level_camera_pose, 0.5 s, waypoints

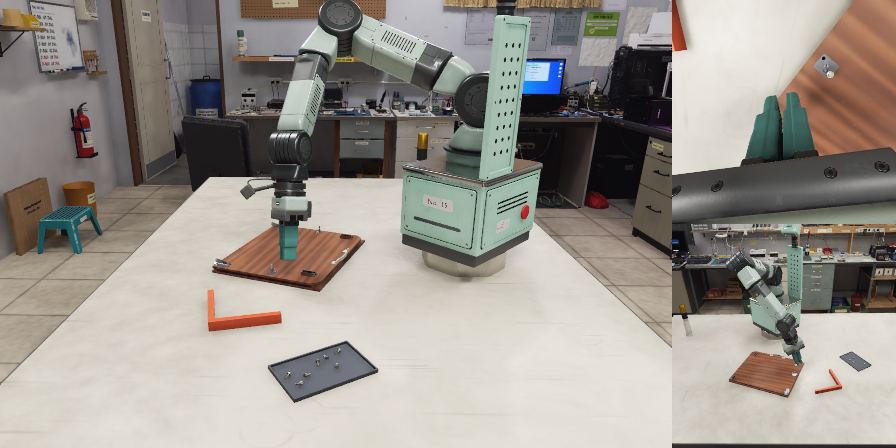R -99 418 1003, -2 96 -26, -42 23 88, 8. Camera 487, 0 33 94, 100 -1 0
R475604501498596474458523588008

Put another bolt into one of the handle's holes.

R480602488500588452511548587009
